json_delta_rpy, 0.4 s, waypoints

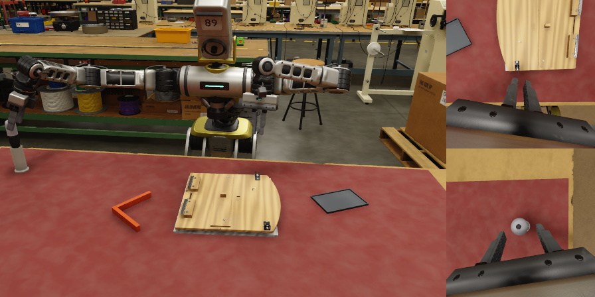R 452 -639 183, 12 -41 -90, -96 -27 0, 62. L 394 190 180, 21 -3 -98, -17 -98 0, 14. Base. Camera 1506 226 628, -90 -12 -42, -14 99 0

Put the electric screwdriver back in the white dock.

{"right": {"position": {"x": -5.4, "y": 22.1, "z": 46.1}, "rotation": {"roll": 0.1, "pitch": 0.1, "yaw": 0.0}}}
